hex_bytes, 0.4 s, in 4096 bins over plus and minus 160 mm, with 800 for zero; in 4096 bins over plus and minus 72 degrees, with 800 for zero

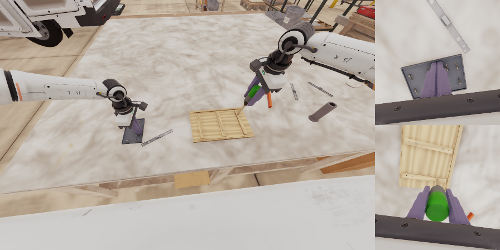R 279 400 417, -3 99 16, -14 -16 98, 38. L -247 539 334, 0 100 0, 1 0 -100, 2. Base. Camera 554, 0 82 57, 100 0 0

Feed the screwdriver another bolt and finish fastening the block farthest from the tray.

80F64D7F36837F17FEC8282480178F7FD80D80EFFF800800800
